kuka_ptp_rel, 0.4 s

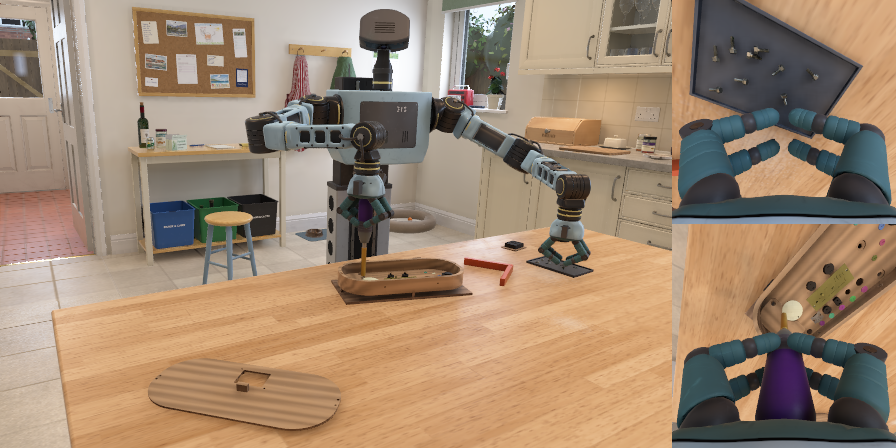R joints 76 49 -76 94 80 -93 4, 511 -233 909, 1 0 -100, 77 64 1, 5, tips 19 -11 108, 19 11 108, -19 13 108, -19 -13 108. L joints 54 42 -59 66 63 -85 -123, 551 338 778, -2 2 -100, 78 63 0, 7, tips 19 12 109, 19 -12 109, -19 -12 109, -19 12 109. Torso joints 671. Base. Camera 1621 -702 1228, -91 32 -25, 33 94 2

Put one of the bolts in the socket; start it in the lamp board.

R: PTP_REL {A1 0.00, A2 0.03, A3 0.02, A4 0.08, A5 0.00, A6 -0.02, A7 0.05}
R: GRIP(0.0)
R: SET_middle({middle_x 0.0, middle_y -1.0, middle_z -1.9})
L: PTP_REL {A1 -0.03, A2 0.07, A3 0.01, A4 0.10, A5 0.01, A6 0.00, A7 0.03}
